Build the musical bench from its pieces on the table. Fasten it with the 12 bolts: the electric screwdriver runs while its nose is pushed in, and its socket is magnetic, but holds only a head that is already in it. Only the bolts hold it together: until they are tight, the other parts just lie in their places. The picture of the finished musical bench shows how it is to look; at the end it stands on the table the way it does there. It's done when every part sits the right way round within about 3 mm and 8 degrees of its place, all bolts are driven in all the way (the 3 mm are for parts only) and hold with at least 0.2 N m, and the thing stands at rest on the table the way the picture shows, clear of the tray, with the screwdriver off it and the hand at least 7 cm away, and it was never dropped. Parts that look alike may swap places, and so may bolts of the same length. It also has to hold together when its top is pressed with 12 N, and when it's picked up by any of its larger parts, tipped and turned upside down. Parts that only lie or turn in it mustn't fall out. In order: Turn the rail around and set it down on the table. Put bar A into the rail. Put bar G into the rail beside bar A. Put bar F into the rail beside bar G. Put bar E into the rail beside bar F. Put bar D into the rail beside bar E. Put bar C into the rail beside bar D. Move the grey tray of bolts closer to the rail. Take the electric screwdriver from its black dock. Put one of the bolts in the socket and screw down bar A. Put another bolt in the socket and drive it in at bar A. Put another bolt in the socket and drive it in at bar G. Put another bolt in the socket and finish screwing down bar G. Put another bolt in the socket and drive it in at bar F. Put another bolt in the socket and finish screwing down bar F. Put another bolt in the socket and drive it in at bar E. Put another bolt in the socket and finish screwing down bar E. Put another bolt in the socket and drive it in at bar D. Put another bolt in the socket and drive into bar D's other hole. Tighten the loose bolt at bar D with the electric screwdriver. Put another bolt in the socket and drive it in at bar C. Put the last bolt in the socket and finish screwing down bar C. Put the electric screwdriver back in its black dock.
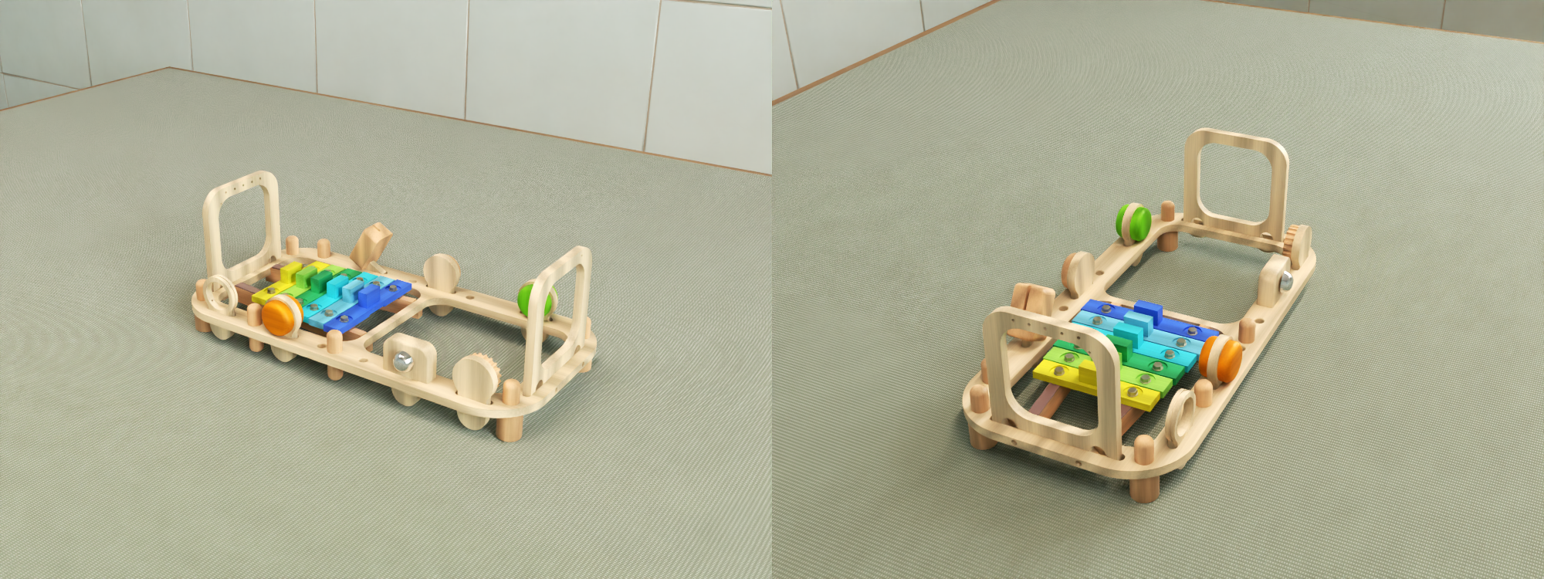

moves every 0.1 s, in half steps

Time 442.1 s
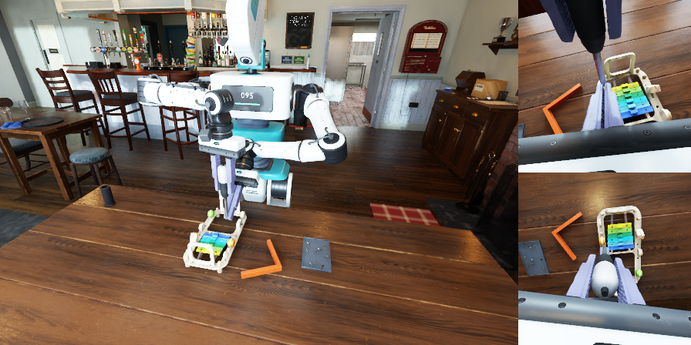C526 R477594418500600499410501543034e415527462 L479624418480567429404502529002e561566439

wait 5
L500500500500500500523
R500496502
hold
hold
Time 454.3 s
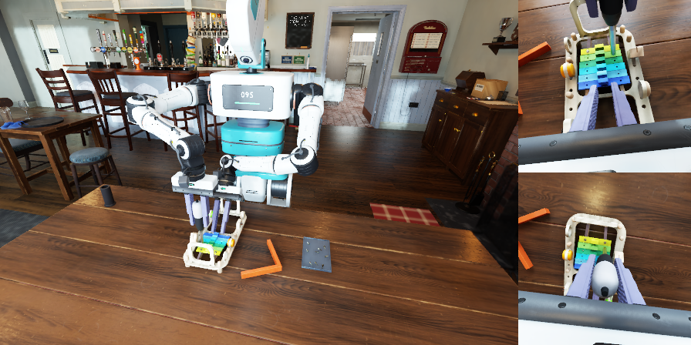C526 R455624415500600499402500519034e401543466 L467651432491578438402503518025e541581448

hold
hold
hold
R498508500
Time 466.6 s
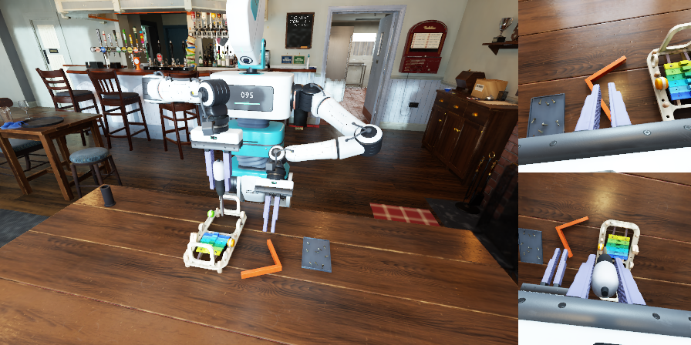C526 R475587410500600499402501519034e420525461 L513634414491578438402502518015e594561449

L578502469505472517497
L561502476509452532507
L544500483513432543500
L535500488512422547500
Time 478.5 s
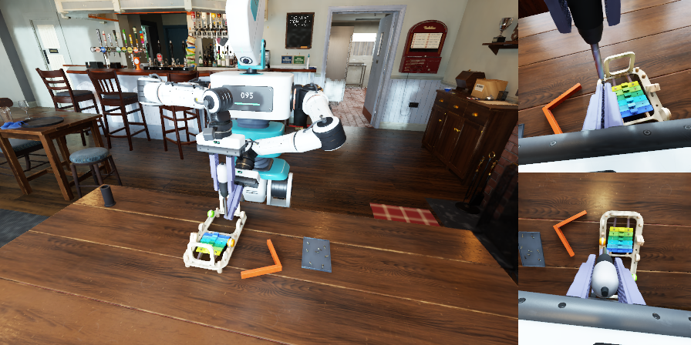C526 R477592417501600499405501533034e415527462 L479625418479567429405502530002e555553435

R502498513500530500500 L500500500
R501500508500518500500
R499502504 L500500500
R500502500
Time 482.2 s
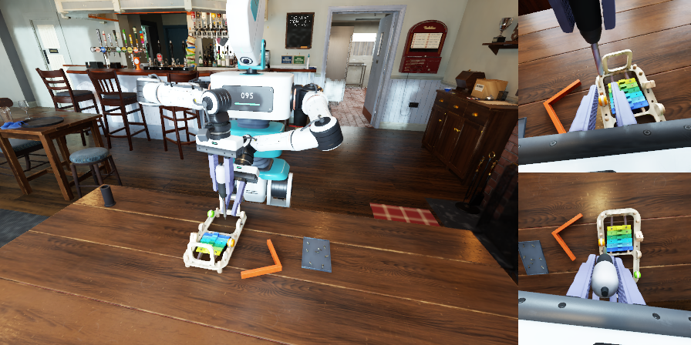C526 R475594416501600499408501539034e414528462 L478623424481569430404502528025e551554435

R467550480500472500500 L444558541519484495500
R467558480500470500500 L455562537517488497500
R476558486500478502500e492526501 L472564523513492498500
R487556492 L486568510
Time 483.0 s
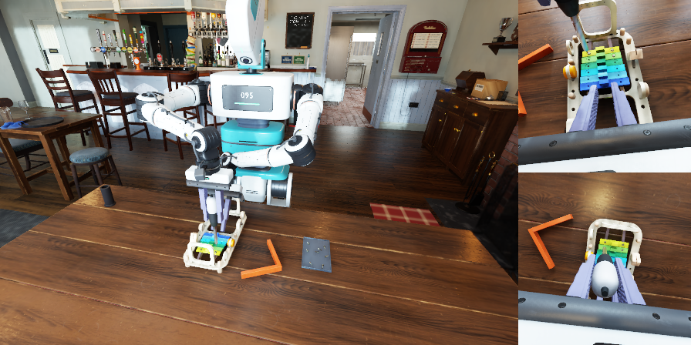C526 R468617412501600498402501519034e412541462 L467648432491578439402503518025e536570442

R502512500 L502510500
R502508500 L502508500
L500506500
R500500500 L500504500
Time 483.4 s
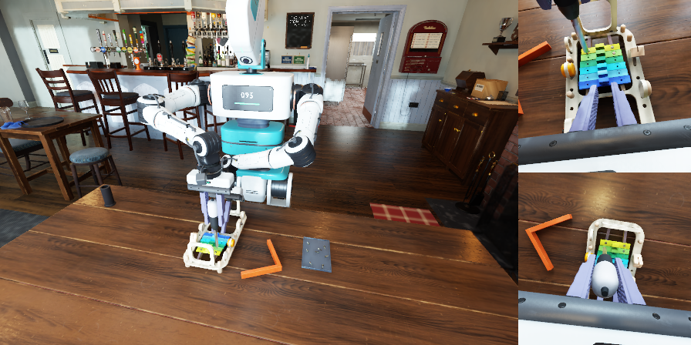C526 R468620412501600498402501519034e412542462 L467651432491578439402502518025e536570443

L500504500
hold
hold
hold
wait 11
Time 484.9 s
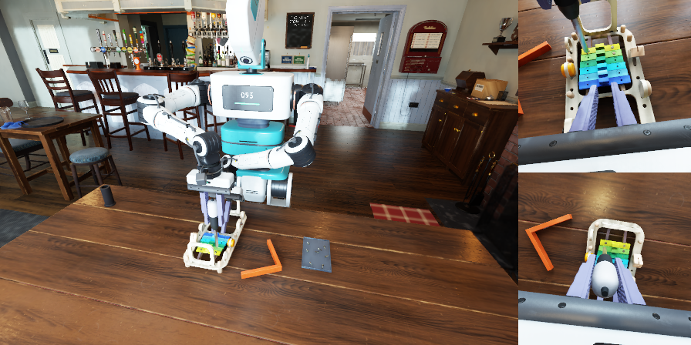C526 R468620412501600498402501519034e412542462 L467651432490578438402502518025e536571443

hold
hold
hold
hold
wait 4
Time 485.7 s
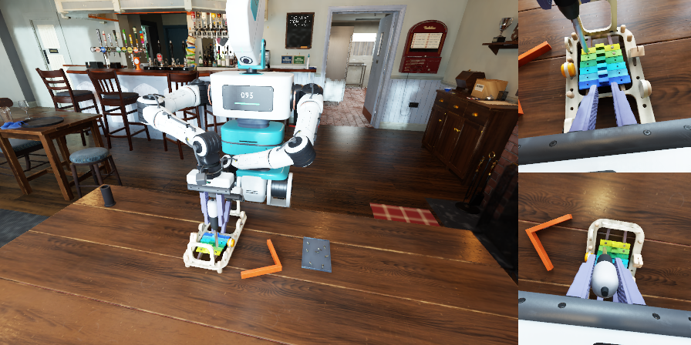C526 R468620412501600498402501519034e412542462 L467651432490578438402502518025e536571443

R500500500
R501500504
R503502507
R501502504
R500502502
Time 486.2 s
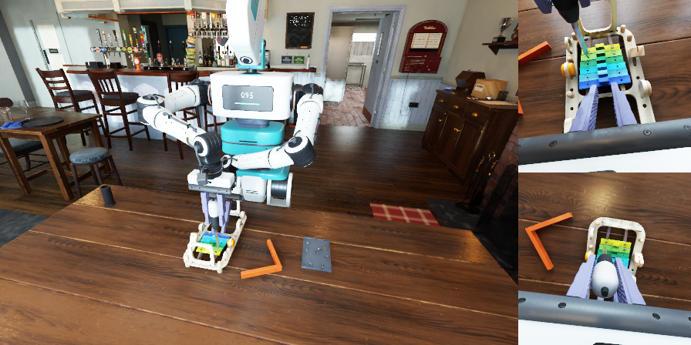C526 R469621413501600498402501519034e412542462 L467651432490578438402502518025e536571443

R500502502
R500502502e502494500
R500502500
hold
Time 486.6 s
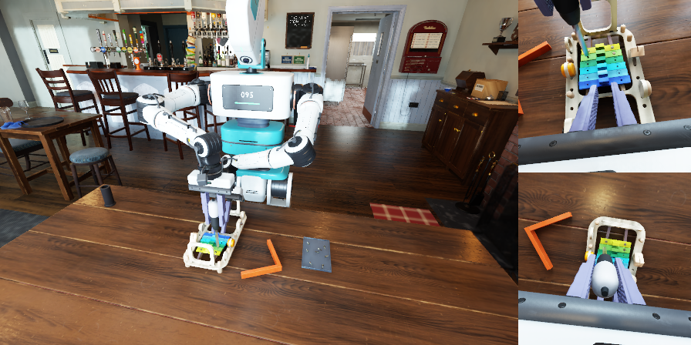C526 R468621413501600498402501519034e412542462 L467651432490578438402502518025e536570443

R500502500
R498504500
hold
hold
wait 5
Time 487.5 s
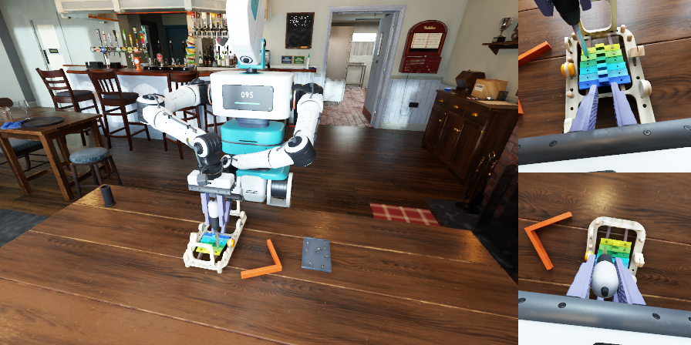C526 R468622413501600498402501519034e412542462 L467651432490578438402502518025e536570443

R496504497
hold
hold
hold
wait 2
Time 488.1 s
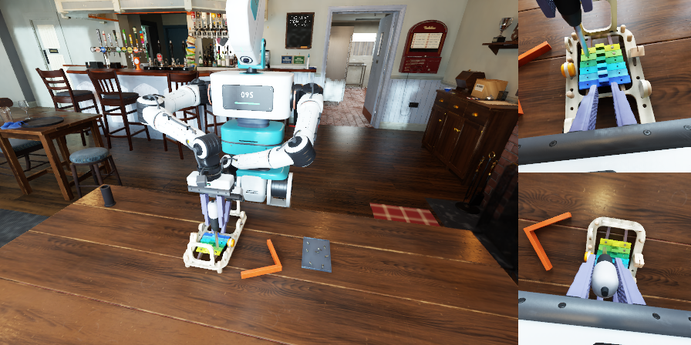C526 R468622413501600498402502519034e411542462 L467651432490578438402502518025e536570443

hold
hold
hold
R500502500
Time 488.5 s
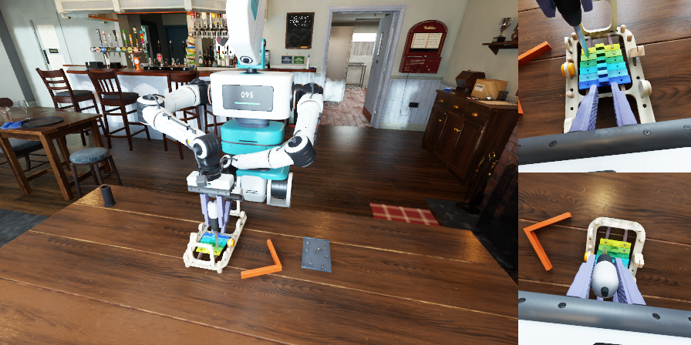C526 R468622413501600498402501519034e411542462 L467651432490578438402502518025e536570443

hold
R500504500
R500504500
R500504500
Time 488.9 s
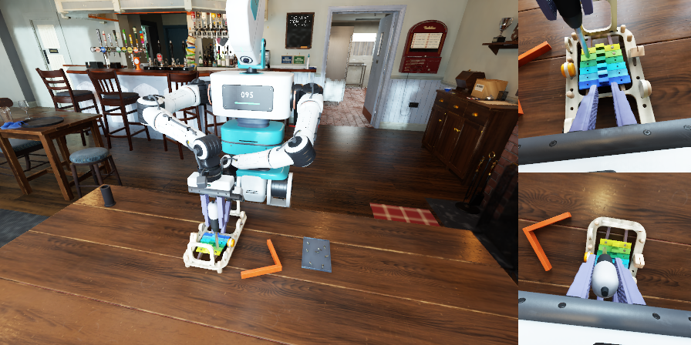C526 R468623413501600498402501519034e412543462 L467651432490578438402502518025e536570443

R500504500
R500506500
R500508500
R500508500
R500510500
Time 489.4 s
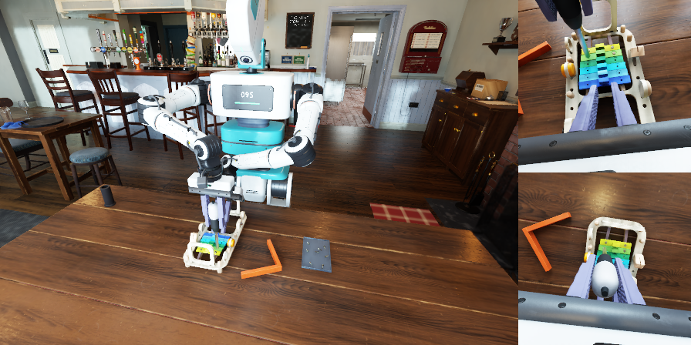C526 R468623413501600498402501519034e412543462 L467651432490578438402502518025e536570443

R500512502
R500510500
hold
hold
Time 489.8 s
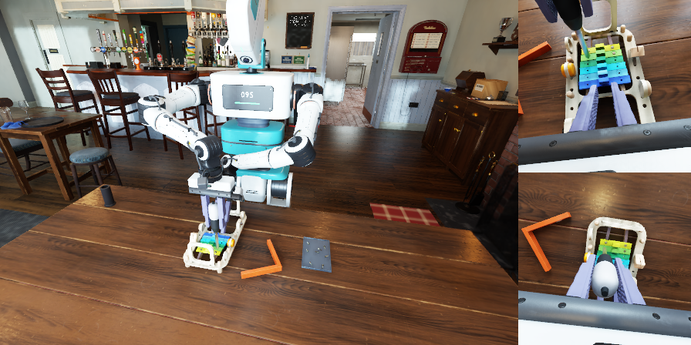C526 R468624413501600498402501519034e412543462 L467651432490578438402502518025e536570443

hold
hold
hold
R500510500
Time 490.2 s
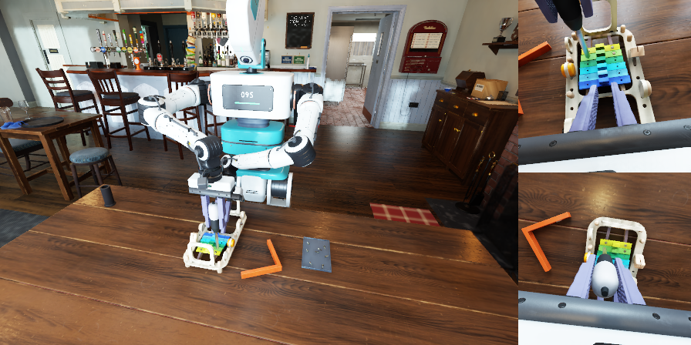C526 R468624413500600498402501519034e412543462 L467651432490578438402502518025e536570443

hold
hold
R500508500500500500500
hold
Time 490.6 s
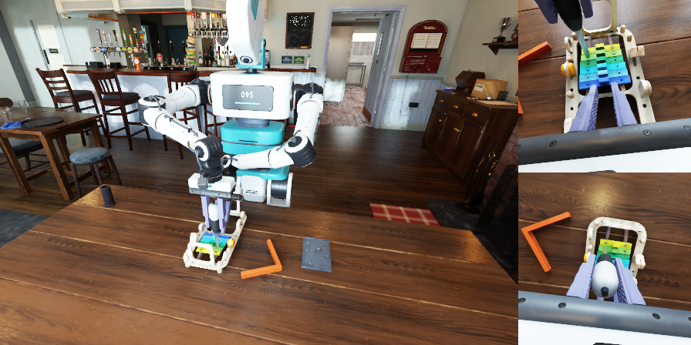C526 R468624413500600498402501519034e412544462 L467651432490578438402502518025e536570443

hold
hold
R500510500
hold
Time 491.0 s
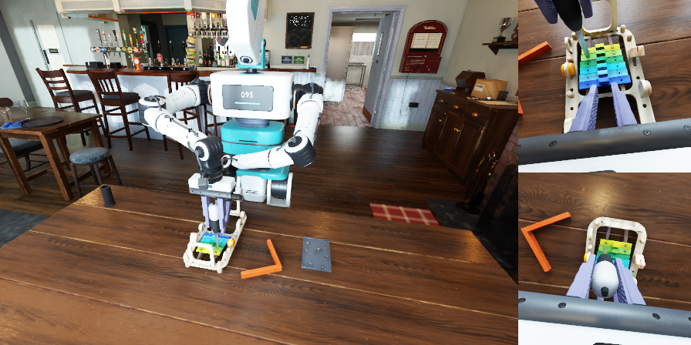C526 R469624413500600498402500519034e413544462 L467651432490578438402502518025e536570443

hold
hold
hold
hold
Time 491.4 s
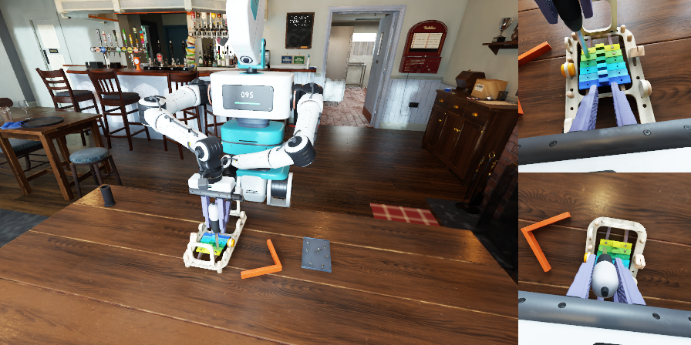C526 R468624413500600498402501519034e413544462 L467651432490578438402502518025e536570443

hold
hold
R500510500
hold
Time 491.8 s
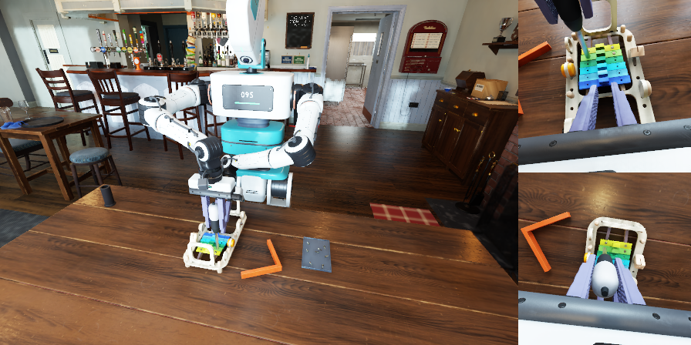C526 R468625413500600499402501519034e413544462 L467651432490578438402502518025e536570443

hold
hold
hold
hold
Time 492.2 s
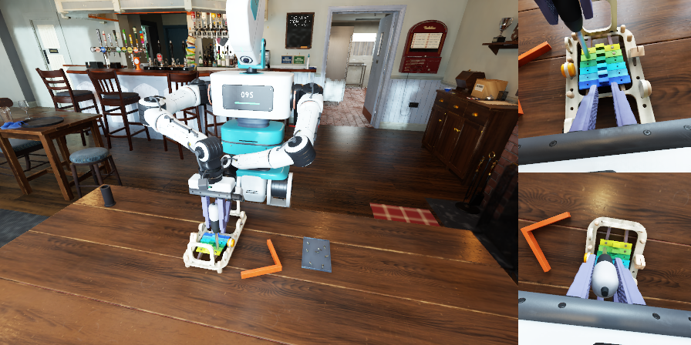C526 R468625413500600499402501519034e413544462 L467651432490578438402502518025e536570443

R500510500
hold
hold
hold
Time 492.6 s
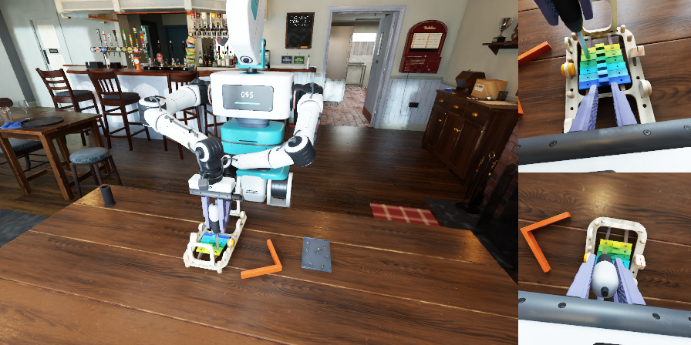C526 R468625413500600498402501519034e413544462 L467651432490578438402502518025e536570443

R498510500
hold
hold
hold
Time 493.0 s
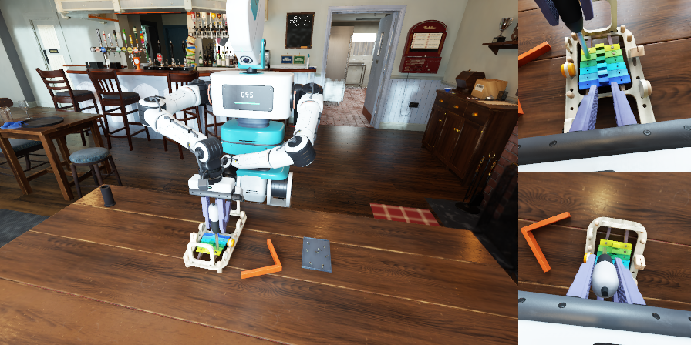C526 R468625413500600498402501519034e412544462 L467651432490578438402502518025e536570443

hold
hold
hold
hold
R500506500
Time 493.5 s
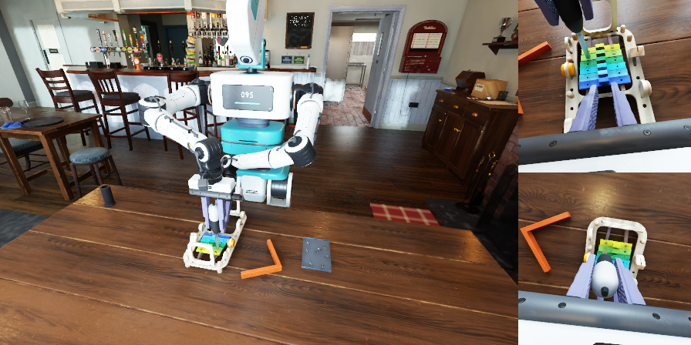C526 R468625413500600498402501519034e412544462 L467651432490578438402502518025e536570443

R500502498
R500498498
R500496500
R498492498
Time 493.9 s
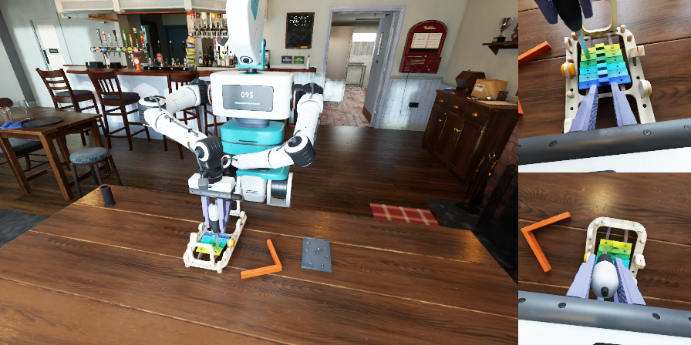C526 R468624413500600498402501519034e412544462 L467651432490578438402502518025e536570443

R499486496
R499478494
R499478492
R499484492
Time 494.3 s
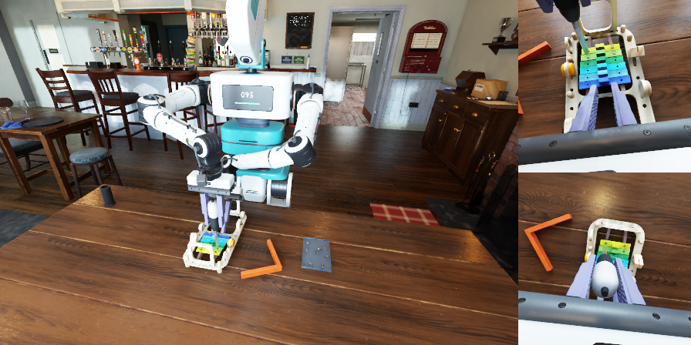C526 R468621411500600498402501519034e412542462 L467651432490578438402502518025e536570443

hold
R500498500
hold
hold
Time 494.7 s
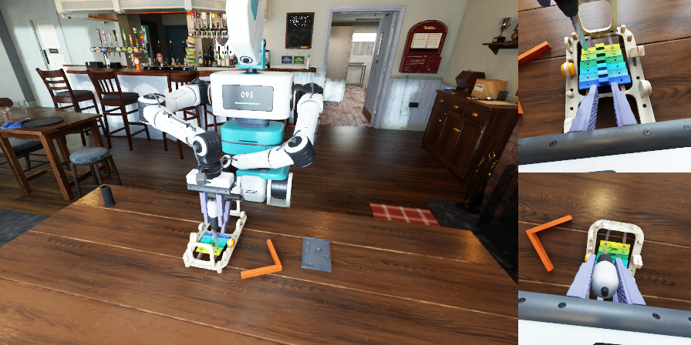C526 R468620411500600498402501519034e413542462 L467651432490578438402502518025e536570443

hold
hold
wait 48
R500486500 L500498502
R500466502 L501486504
